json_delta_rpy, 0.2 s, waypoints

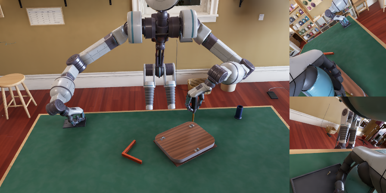R 470 -596 762, -7 5 -100, -67 74 9, 0, tips 24 47 133, 28 67 135, 9 56 79. L 577 164 937, 4 0 -100, -19 98 -1, 21, tips 25 -38 153, 34 -78 154, 8 -81 155. Base. Camera 1793 -144 1795, -85 0 -53, 2 100 -3

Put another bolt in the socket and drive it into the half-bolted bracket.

{"right": {"position": {"x": -0.5, "y": 0.1, "z": -1.3}, "rotation": {"roll": -0.2, "pitch": 0.1, "yaw": 0.1}, "thumb": {"thumb_x": 0.6, "thumb_y": 2.6, "thumb_z": -1.2}, "index": {"index_x": 0.6, "index_y": -3.6, "index_z": -2.0}, "middle": {"middle_x": 0.0, "middle_y": -0.8, "middle_z": 0.7}}, "left": {"position": {"x": 0.0, "y": -0.3, "z": 1.1}, "rotation": {"roll": 0.2, "pitch": 0.9, "yaw": 0.0}, "grip": 0.04, "thumb": {"thumb_x": -1.0, "thumb_y": -25.2, "thumb_z": -9.0}, "index": {"index_x": -2.6, "index_y": 12.4, "index_z": -3.9}, "middle": {"middle_x": 0.0, "middle_y": 14.9, "middle_z": -6.2}}, "base": {"forward": -0.3, "left": 0.0, "turn_left": 0.0}}
